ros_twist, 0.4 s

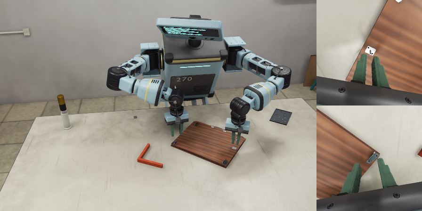R 470 -145 88, 0 0 -100, 18 -98 0, 34. L 533 146 55, -1 1 -100, -41 -91 0, 12. Base. Camera 1675 -310 995, -85 5 -52, 8 100 -3

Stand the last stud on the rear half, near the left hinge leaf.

right_twist: {linear: {x: 0.000, y: 0.000, z: 0.000}, angular: {x: 0.00, y: 0.00, z: 0.00}}
right_gripper: {position: 0.034}
left_twist: {linear: {x: 0.004, y: 0.001, z: 0.092}, angular: {x: 0.00, y: -0.01, z: 0.00}}
left_gripper: {position: 0.012}
cmd_vel: {linear: {x: 0.000, y: 0.000}, angular: {z: 0.000}}
